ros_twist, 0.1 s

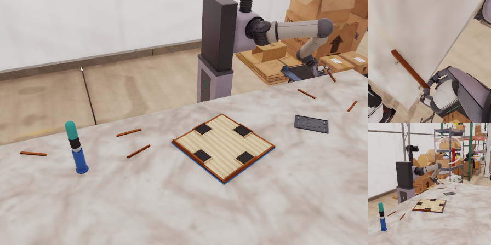R 506 -248 3, 91 -41 -4, -5 -2 -100, 0, tips 15 30 91, 16 48 91, 5 38 53, -8 36 47. Base. Camera -863 -1484 914, 28 74 -61, 93 -36 0

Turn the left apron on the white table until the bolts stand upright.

twist: {linear: {x: 0.000, y: 0.000, z: 0.000}, angular: {x: 0.00, y: 0.00, z: 0.00}}
gripper: {position: 0.002}
thumb: {thumb_x: 0.000, thumb_y: -0.012, thumb_z: 0.002}
index: {index_x: 0.000, index_y: 0.010, index_z: 0.000}
middle: {middle_x: 0.000, middle_y: 0.000, middle_z: 0.000}
ring: {ring_x: 0.000, ring_y: 0.000, ring_z: 0.000}
cmd_vel: {linear: {x: 0.000, y: 0.000}, angular: {z: 0.00}}
